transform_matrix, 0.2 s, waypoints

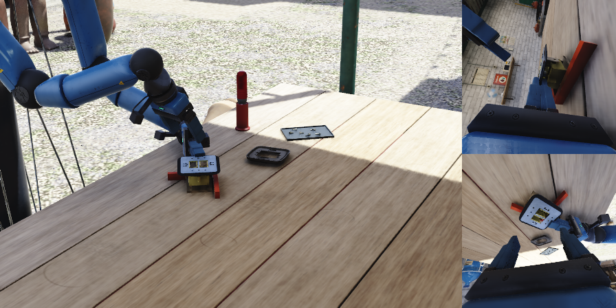R 617 25 165, 9 49 -87, -98 18 0, 82. L 590 110 63, 72 -69 -3, -2 3 -100, 4. Base. Camera 1519 -1169 740, -50 77 -39, 84 54 -2
right matrix: -0.158 -0.983 0.093 0.617 -0.855 0.183 0.485 0.025 -0.494 -0.003 -0.870 0.165; gripper: 0.082
left matrix: -0.690 -0.018 0.724 0.590 -0.724 0.030 -0.689 0.110 -0.009 -0.999 -0.034 0.063; gripper: 0.004
base: 0.000 0.000 0.000

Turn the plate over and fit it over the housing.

left matrix: -0.690 -0.018 0.724 0.590 -0.724 0.029 -0.689 0.110 -0.009 -0.999 -0.033 0.058; gripper: 0.000
